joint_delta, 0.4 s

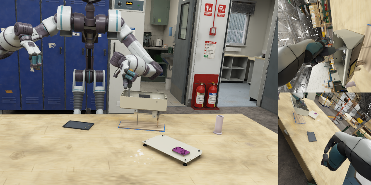R joints 40 58 -17 123 63 -76 9, 603 -300 275, -1 0 -100, 87 50 0, 0, tips 24 46 133, 27 70 135, 9 55 93. L joints 47 38 -41 115 -21 -78 0, 755 299 256, 45 80 -40, -89 44 -13, 0, tips 85 -118 98, 31 -42 86, 6 -46 75. Torso joints 518. Base. Camera 2123 27 532, -95 19 -24, 18 98 6

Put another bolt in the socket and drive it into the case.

R501499499500500499500500t500501500i500499500m500500499 L500500497498496502499500t498500501i500500495m501496496 B500500500
